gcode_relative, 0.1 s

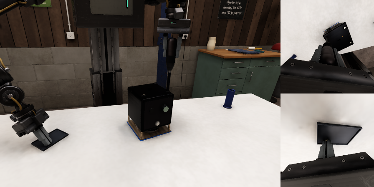R 409 -359 18, 23 37 -90, -85 52 0, 3. L 495 121 344, 1 -1 -100, -67 -75 0, 35. Base. Camera 1010 -241 447, -83 38 -40, 41 91 2

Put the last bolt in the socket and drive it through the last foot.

T1 G91 G1 X0.8 Y0.1 Z4.2 A0.0 B0.0 C0.0 S0.0
T2 G91 G1 X0.1 Y0.0 Z3.0 A0.0 B0.0 C0.0 S0.2
